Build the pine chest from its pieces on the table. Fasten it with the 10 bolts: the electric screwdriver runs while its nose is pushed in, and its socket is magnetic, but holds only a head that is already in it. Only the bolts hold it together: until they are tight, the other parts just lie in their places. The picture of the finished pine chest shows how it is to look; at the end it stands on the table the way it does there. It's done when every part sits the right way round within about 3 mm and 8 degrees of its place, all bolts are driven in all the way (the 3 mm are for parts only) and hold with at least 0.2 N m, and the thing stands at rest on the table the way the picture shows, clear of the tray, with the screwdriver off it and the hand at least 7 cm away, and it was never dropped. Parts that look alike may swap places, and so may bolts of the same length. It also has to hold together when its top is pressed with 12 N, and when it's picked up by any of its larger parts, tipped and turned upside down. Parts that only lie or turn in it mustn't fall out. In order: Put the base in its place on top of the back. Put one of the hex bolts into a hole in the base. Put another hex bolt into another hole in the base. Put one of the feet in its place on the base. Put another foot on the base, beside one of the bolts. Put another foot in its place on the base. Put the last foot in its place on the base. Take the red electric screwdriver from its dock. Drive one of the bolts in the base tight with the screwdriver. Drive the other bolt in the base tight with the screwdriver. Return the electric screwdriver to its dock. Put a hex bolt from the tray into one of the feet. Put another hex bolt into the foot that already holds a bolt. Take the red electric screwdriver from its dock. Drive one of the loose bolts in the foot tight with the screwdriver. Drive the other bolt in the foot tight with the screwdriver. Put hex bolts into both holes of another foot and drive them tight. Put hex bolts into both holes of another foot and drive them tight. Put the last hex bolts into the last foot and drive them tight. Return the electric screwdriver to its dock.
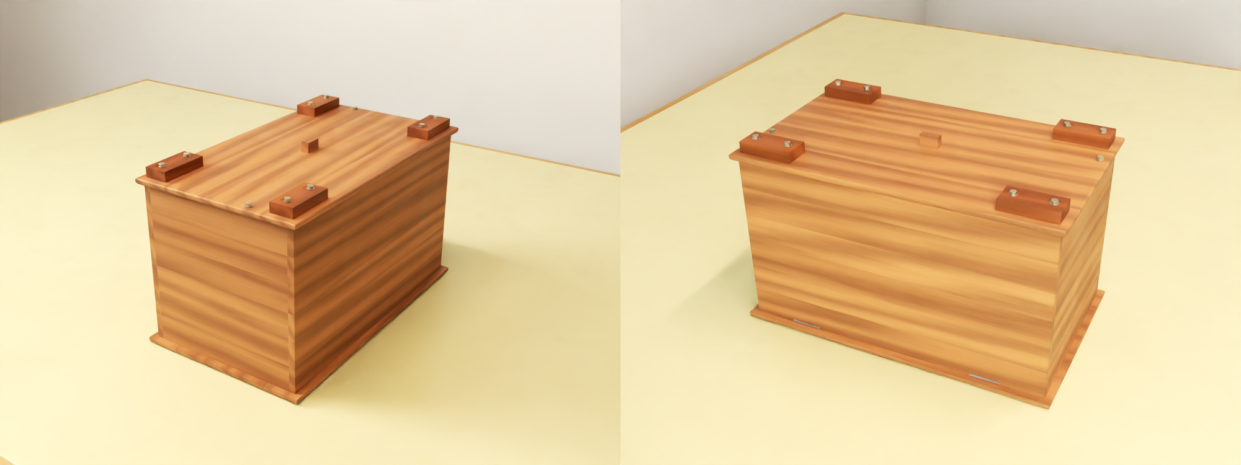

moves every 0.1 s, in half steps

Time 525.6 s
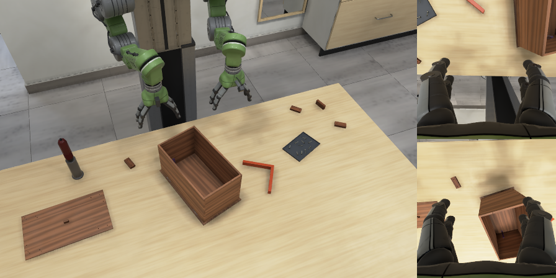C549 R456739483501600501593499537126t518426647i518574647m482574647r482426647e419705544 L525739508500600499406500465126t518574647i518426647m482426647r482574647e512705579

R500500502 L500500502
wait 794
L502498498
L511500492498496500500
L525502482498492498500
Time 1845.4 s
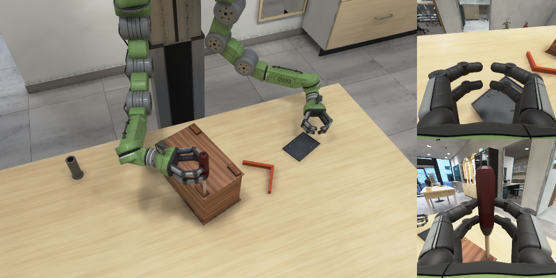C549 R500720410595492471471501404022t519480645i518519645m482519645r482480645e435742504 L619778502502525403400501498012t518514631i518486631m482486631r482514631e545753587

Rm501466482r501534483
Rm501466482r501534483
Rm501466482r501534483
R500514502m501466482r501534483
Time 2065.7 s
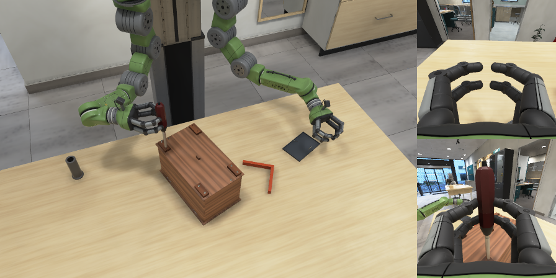C549 R462717458599492485485501401019t518482645i518517645m482517645r482482645e424746538 L627766483535525410407501464012t518514631i518486630m482486631r482514630e542753582

hold
hold
hold
hold
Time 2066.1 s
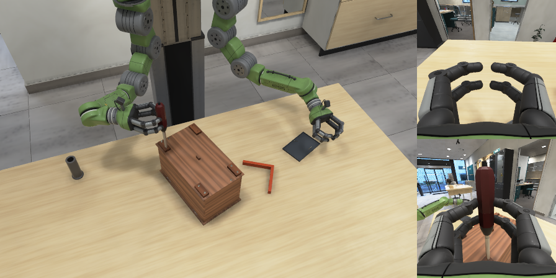C549 R462717458599492485485501401019t518482645i518517645m482517645r482482645e424746538 L627766483535525410407501464012t518514631i518486630m482486631r482514630e542753582

hold
Re499514496
Le502502498
hold
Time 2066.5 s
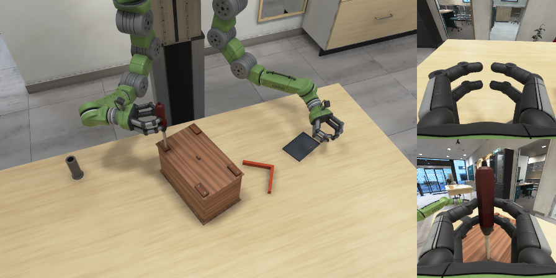C549 R462717458599492485485501401019t518482645i518517645m482517645r482482645e424747537 L627766483535525410407501464012t518514631i518486630m482486631r482514630e542754582

hold
hold
hold
hold
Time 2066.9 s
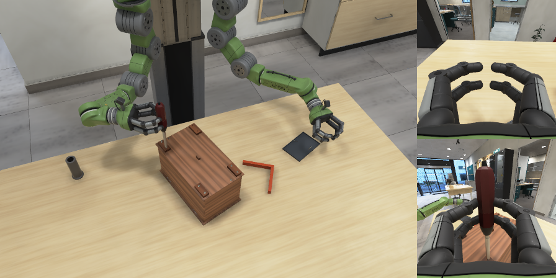C549 R462717458599492485485501401019t518482645i518517645m482517645r482482645e424746537 L627766483535525410407501464012t518514631i518486630m482486631r482514630e542753582

hold
hold
hold
hold
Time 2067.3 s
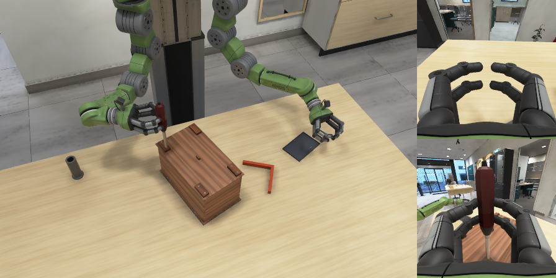C549 R462717458599492485485501401019t518482645i518517645m482517645r482482645e424746537 L627766483535525410407501464012t518514631i518486630m482486631r482514630e542753582

hold
hold
hold
hold
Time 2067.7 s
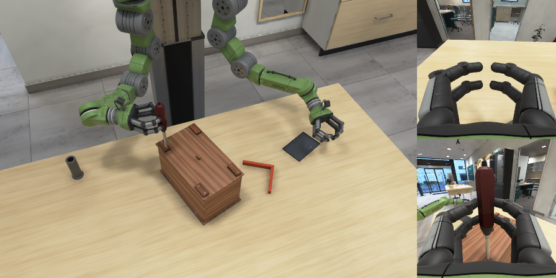C549 R462717458599492485485501401019t518482645i518517645m482517645r482482645e424746537 L627766483535525410407501464012t518514631i518486630m482486631r482514630e542753582

hold
hold
hold
hold
